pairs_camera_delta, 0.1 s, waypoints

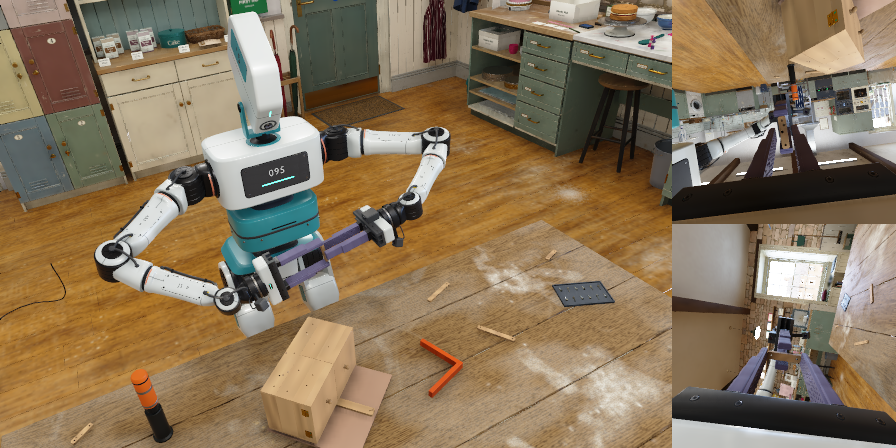R -39 76 1335, 87 -44 24, 23 77 59, 60. L -24 67 1338, -86 44 -23, 44 46 -77, 28. Base. Camera 1854, -8 -83 -55

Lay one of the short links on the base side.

R: position x=+0 y=+0 z=+0 rotation rx=-0.1 ry=+0.1 rz=+0.1 grip=-10 | L: position x=+24 y=-12 z=+6 rotation rx=+0.3 ry=-0.1 rz=-0.1
